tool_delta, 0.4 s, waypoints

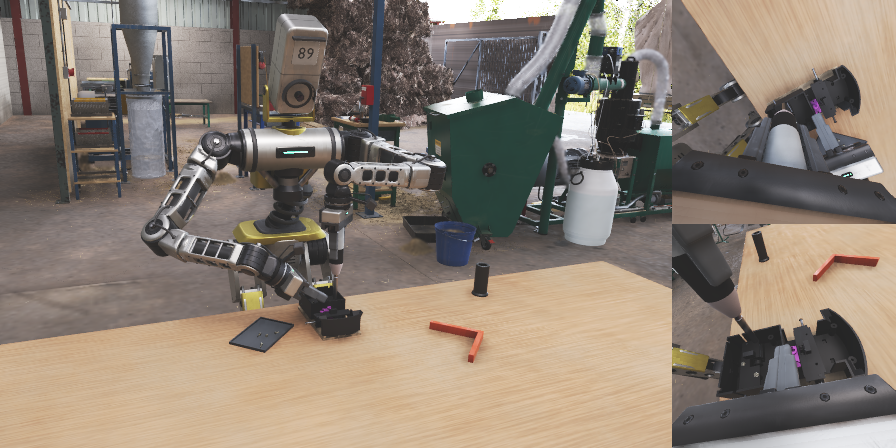R -20 573 1308, 78 55 29, 35 -1 -94, 0. L 16 476 1377, 0 100 0, -34 0 -94, 36. Base. Camera 643, 1 28 96, 100 -3 0

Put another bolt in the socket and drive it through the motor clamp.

R492499504501498501501 L501500506501500500490 B500500500
